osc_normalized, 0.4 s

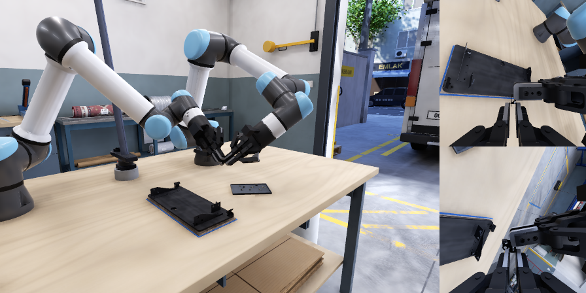R 482 112 177, 79 -6 -61, 58 41 71, 8. L 510 148 164, -53 -57 -63, -79 7 61, 8. Camera 1067 -408 379, -72 66 -22, 67 74 0

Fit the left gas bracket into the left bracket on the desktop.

[0.000, 0.000, 0.000, 0.000, 0.000, 0.000, 1.00, 0.087, 0.087, 0.087, 0.000, 0.000, 0.000, 0.79]
